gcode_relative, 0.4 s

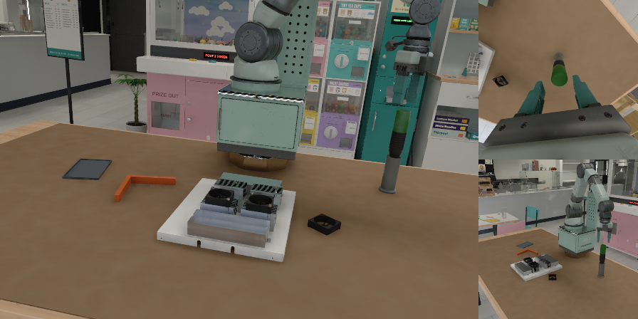R 103 394 269, 1 0 -100, -72 69 -1, 56. Camera 1210 152 428, -93 -17 -33, -20 98 7

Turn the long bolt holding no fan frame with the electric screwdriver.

G91 G1 X-1.3 Y1.1 Z-2.6
